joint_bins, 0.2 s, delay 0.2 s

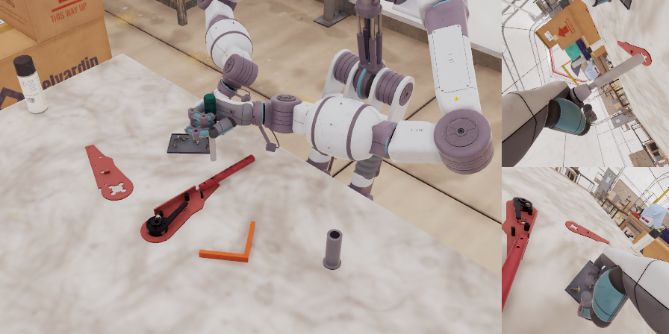R joints 13 52 -45 132 -2 -93 93, 409 -257 799, 0 0 -100, 82 -58 0, 5, tips 24 40 134, 27 76 136, 8 54 93. L joints 70 45 -92 122 -49 -37 22, 643 -46 1077, 99 -13 1, 13 99 -9, 0, tips 47 -77 128, 29 -51 80, 7 -50 80. Torso joints 546. Base. Camera 1337 900 1970, -52 -54 -66, -70 71 -3

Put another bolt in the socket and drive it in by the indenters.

131 129 123 122 129 139 125 10 128 128 128 128 128 128 128 128 128 127 128 128 128 127 128 128 0 128 128 128 128 128 128 129 128 128 129 128 128 128
